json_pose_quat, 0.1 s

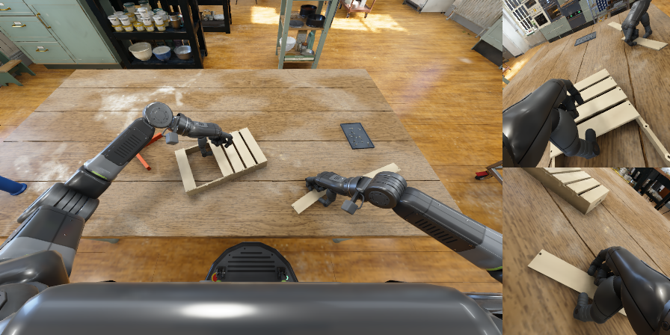R 338 -226 756, -8 16 -98, 83 56 2, 20, tips 17 22 106, 17 69 108, 6 44 72, -10 41 64, -21 39 58. L 475 114 835, -14 -24 -96, -42 89 -16, 29, tips 16 -16 107, 16 -77 108, 6 -43 74, -10 -41 66, -22 -39 59. Base. Head 0 53. Camera 104 -1 1320, 53 0 -85, 0 -100 0
{"right": {"position": [0.338, -0.226, 0.756], "rotation": [0.074, -0.466, -0.880, -0.051], "gripper": 0.020, "thumb": [0.017, 0.022, 0.106], "index": [0.017, 0.069, 0.108], "middle": [0.006, 0.044, 0.072], "ring": [-0.010, 0.041, 0.064], "little": [-0.021, 0.039, 0.058]}, "left": {"position": [0.475, 0.114, 0.835], "rotation": [0.096, 0.206, -0.968, 0.102], "gripper": 0.029, "thumb": [0.016, -0.016, 0.107], "index": [0.016, -0.077, 0.108], "middle": [0.006, -0.043, 0.074], "ring": [-0.010, -0.041, 0.066], "little": [-0.022, -0.039, 0.059]}, "base": [0.000, 0.000, 0.000], "head": [0.001, 0.931]}

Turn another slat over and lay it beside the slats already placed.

{"right": {"position": [0.338, -0.226, 0.755], "gripper": 0.005, "thumb": [0.017, 0.026, 0.105], "index": [0.018, 0.064, 0.106], "middle": [0.006, 0.044, 0.069], "ring": [-0.010, 0.041, 0.061], "little": [-0.021, 0.039, 0.056]}, "left": {"thumb": [0.016, -0.017, 0.107], "index": [0.016, -0.078, 0.108]}}
